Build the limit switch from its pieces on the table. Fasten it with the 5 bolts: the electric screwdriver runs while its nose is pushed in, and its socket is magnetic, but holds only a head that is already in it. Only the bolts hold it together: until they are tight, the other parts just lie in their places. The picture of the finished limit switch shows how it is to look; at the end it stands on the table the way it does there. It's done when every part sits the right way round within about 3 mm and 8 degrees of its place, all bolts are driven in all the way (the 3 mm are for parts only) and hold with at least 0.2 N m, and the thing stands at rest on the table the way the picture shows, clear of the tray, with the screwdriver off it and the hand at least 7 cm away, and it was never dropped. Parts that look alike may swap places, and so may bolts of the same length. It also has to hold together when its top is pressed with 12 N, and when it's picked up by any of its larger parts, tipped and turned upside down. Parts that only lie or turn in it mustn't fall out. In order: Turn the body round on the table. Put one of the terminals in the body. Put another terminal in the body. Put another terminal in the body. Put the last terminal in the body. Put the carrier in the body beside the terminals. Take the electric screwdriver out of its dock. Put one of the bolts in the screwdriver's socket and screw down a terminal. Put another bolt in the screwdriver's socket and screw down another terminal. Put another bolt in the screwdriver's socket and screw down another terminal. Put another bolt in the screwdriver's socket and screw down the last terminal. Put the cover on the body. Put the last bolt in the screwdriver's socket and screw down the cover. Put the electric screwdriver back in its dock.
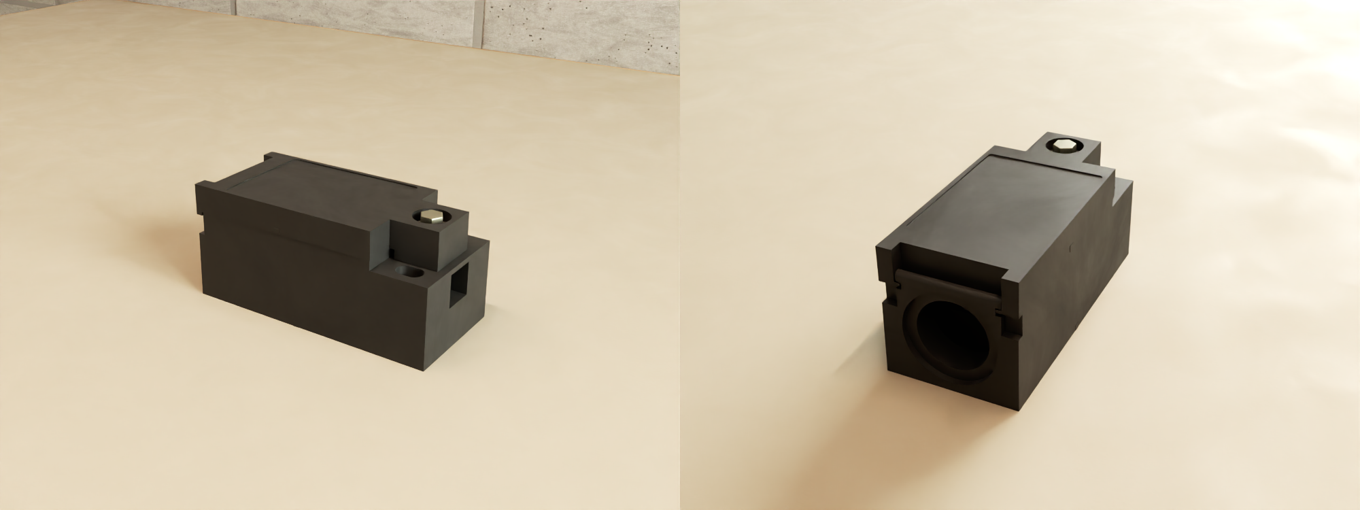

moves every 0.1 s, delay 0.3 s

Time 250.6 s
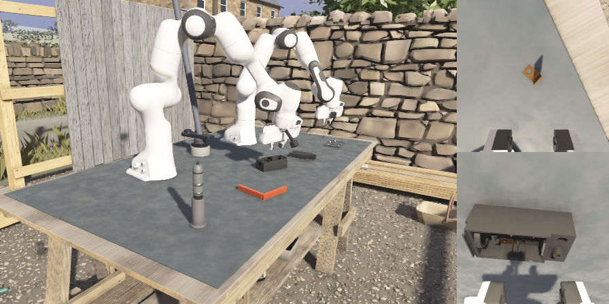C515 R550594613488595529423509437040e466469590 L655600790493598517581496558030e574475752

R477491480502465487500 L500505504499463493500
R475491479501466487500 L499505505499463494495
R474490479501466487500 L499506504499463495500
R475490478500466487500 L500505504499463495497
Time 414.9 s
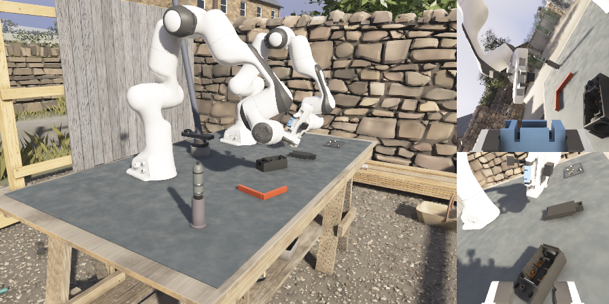C515 R550573593531516594586538465028e465471575 L576576668434487426459589520042e566475722

R513499511509500500500 L491493446
R513498512506500499500 L491492447e488502484
R513498514504500499500 L491491448
R513498516 L491493450
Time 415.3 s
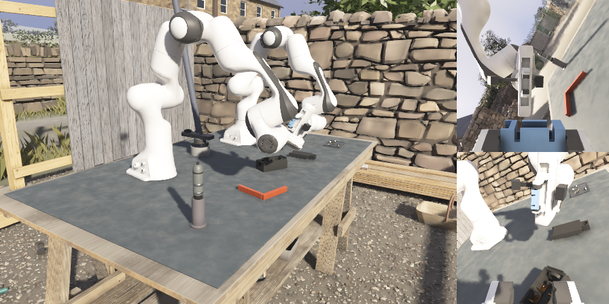C515 R556572597532501595585543471028e470476571 L574573646434487426459589520042e562475717

R512498516 L491496456
R509498511 L492498467
R505499507 L496499479
R503500503 L499500490
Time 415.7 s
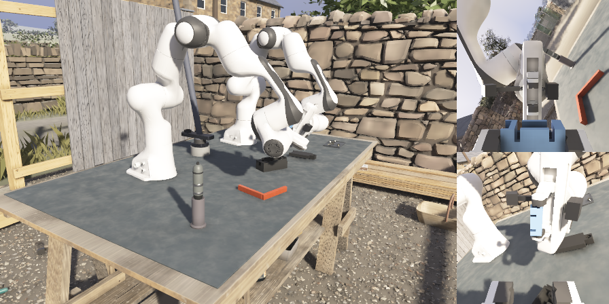C515 R561571602531495595586544474028e474479571 L570569625434487426459589520042e558477711

hold
hold
hold
hold
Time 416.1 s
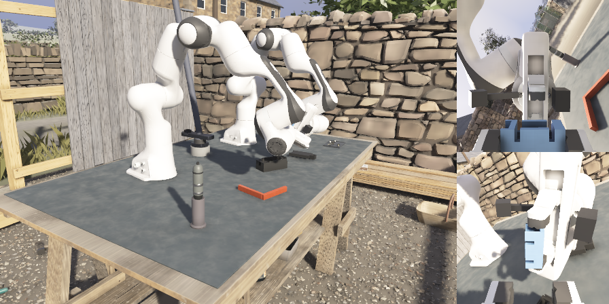C515 R564570606532495595586544474028e475479572 L568569615435487425459589520042e557478707

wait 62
R500500501
R501499503
R504497507501500501500
R506495512
R507496515501501501500
R506496515501501501500
